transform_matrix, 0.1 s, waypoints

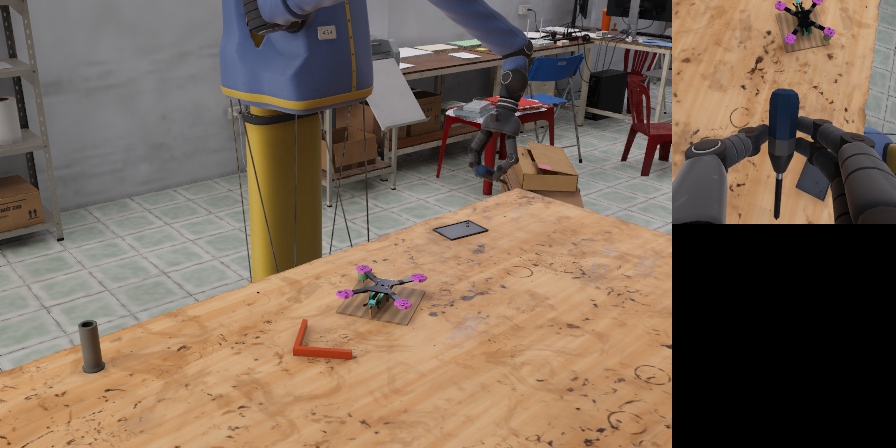R 808 -38 250, 5 -43 -90, -99 -16 1, 28, tips 0 -28 177, 15 22 178, -15 22 178. Base. Camera 1926 -1694 893, -67 64 -38, 69 72 0
matrix: 0.147 -0.988 0.055 0.808 -0.889 -0.157 -0.430 -0.038 0.433 0.014 -0.901 0.250; gripper: 0.028; thumb: 0.000 -0.028 0.177; index: 0.015 0.022 0.178; middle: -0.015 0.022 0.178
base: 0.000 0.000 0.000

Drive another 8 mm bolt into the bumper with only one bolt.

matrix: -0.033 -0.999 -0.028 0.814 -0.898 0.042 -0.439 -0.058 0.440 0.011 -0.898 0.256; gripper: 0.014; thumb: 0.000 -0.004 0.168; index: 0.015 0.002 0.170; middle: -0.015 0.004 0.171
